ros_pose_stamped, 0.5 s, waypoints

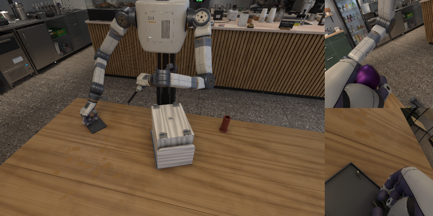R 469 -372 5, 9 5 -99, 90 -43 6, 4, tips 18 33 106, 18 61 108, 6 43 74, -10 40 66, -21 39 60. L 330 -44 233, -44 -22 -87, 25 90 -35, 0, tips 37 -65 102, 20 -35 72, 5 -34 71, -9 -32 64, -21 -31 61. Base. Camera 1103 223 712, -77 -16 -62, -21 98 0
right_pose: {position: {x: 0.4688, y: -0.3721, z: 0.0047}, orientation: {x: 0.843, y: 0.536, z: 0.051, w: 0.004}}
right_gripper: {position: 0.0038}
right_thumb: {thumb_x: 0.0176, thumb_y: 0.0332, thumb_z: 0.1061}
right_index: {index_x: 0.0183, index_y: 0.0608, index_z: 0.1081}
right_middle: {middle_x: 0.0065, middle_y: 0.0433, middle_z: 0.0739}
right_ring: {ring_x: -0.0103, ring_y: 0.0399, ring_z: 0.0659}
right_little: {little_x: -0.0215, little_y: 0.0388, little_z: 0.0595}
left_pose: {position: {x: 0.3297, y: -0.0440, z: 0.2328}, orientation: {x: -0.165, y: -0.953, z: 0.150, w: 0.206}}
left_gripper: {position: 0.0000}
left_thumb: {thumb_x: 0.0366, thumb_y: -0.0651, thumb_z: 0.1022}
left_index: {index_x: 0.0196, index_y: -0.0349, index_z: 0.0719}
left_middle: {middle_x: 0.0054, middle_y: -0.0340, middle_z: 0.0706}
left_ring: {ring_x: -0.0091, ring_y: -0.0317, ring_z: 0.0639}
left_little: {little_x: -0.0214, little_y: -0.0308, little_z: 0.0609}
base: {forward: 0.0000, left: 0.0000, turn_left: 0.000}

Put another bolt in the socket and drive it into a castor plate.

right_pose: {position: {x: 0.4692, y: -0.3721, z: -0.0036}, orientation: {x: 0.843, y: 0.536, z: 0.051, w: 0.004}}
right_gripper: {position: 0.0037}
right_thumb: {thumb_x: 0.0178, thumb_y: 0.0339, thumb_z: 0.1062}
right_index: {index_x: 0.0183, index_y: 0.0607, index_z: 0.1080}
right_middle: {middle_x: 0.0065, middle_y: 0.0432, middle_z: 0.0738}
right_ring: {ring_x: -0.0104, ring_y: 0.0401, ring_z: 0.0655}
right_little: {little_x: -0.0211, little_y: 0.0393, little_z: 0.0591}
left_pose: {position: {x: 0.3298, y: -0.0439, z: 0.2336}, orientation: {x: -0.165, y: -0.953, z: 0.150, w: 0.204}}
left_thumb: {thumb_x: 0.0342, thumb_y: -0.0708, thumb_z: 0.0986}
left_index: {index_x: 0.0216, index_y: -0.0419, index_z: 0.0529}
left_middle: {middle_x: 0.0065, middle_y: -0.0451, middle_z: 0.0558}
left_ring: {ring_x: -0.0101, ring_y: -0.0417, ring_z: 0.0549}
left_little: {little_x: -0.0217, little_y: -0.0397, little_z: 0.0498}
